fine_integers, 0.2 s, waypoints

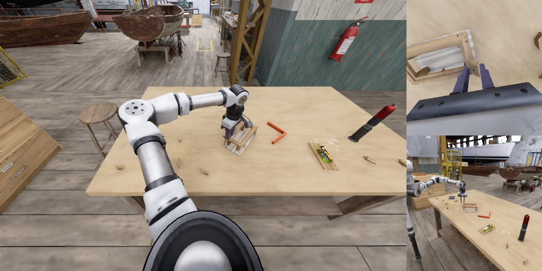R 728 -133 103, 0 0 -100, -76 65 0, 25. Base. Head 0 46. Camera 250 0 597, 69 0 -72, 0 -100 0
72800,-13331,10261,-13054,28523,19,2512,0,0,0,-11,8041

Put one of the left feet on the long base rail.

72808,-13401,11413,-13135,28469,64,2512,0,0,0,-128,8179
